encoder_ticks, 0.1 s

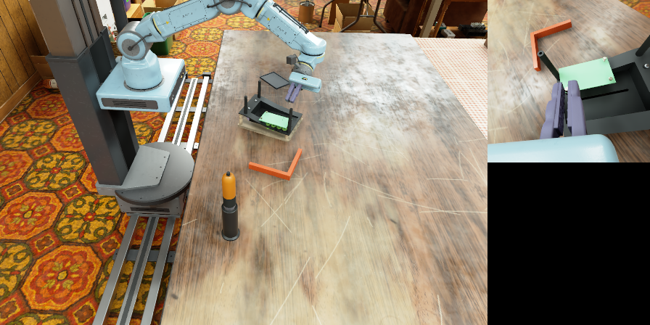R joints 0 61 -19 62 -71 95 -90, 647 -248 880, -36 -78 -50, -91 42 0, 6. Torso joints 429. Base. Camera 577 -1227 1508, -6 72 -69, 100 9 0
2045,2738,1830,2757,1246,3133,1021,6,429,0,0,2048

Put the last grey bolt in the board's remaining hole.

2008,2751,1787,2841,1158,3031,1115,3,429,0,0,2048
